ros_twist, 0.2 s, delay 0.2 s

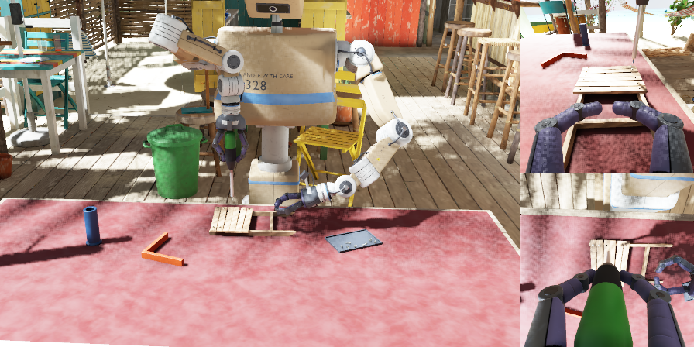R 266 -133 209, 1 -1 -100, 0 100 -1, 28, tips 0 -22 146, 0 22 146. L 333 9 68, 2 -94 -33, -100 -2 0, 12, tips 0 14 130, 0 -14 130. Base. Camera 1936 50 828, -93 -5 -37, -5 100 0

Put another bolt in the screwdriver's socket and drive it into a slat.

right_twist: {linear: {x: -0.002, y: -0.001, z: -0.008}, angular: {x: 0.00, y: 0.00, z: 0.00}}
right_gripper: {position: 0.013}
right_thumb: {thumb_x: 0.000, thumb_y: 0.000, thumb_z: 0.000}
right_index: {index_x: 0.000, index_y: 0.000, index_z: 0.000}
left_twist: {linear: {x: -0.003, y: 0.000, z: -0.005}, angular: {x: 0.05, y: 0.02, z: 0.00}}
left_gripper: {position: 0.012}
left_thumb: {thumb_x: 0.000, thumb_y: 0.000, thumb_z: 0.000}
left_index: {index_x: 0.000, index_y: 0.000, index_z: 0.000}
cmd_vel: {linear: {x: 0.000, y: 0.000}, angular: {z: 0.00}}
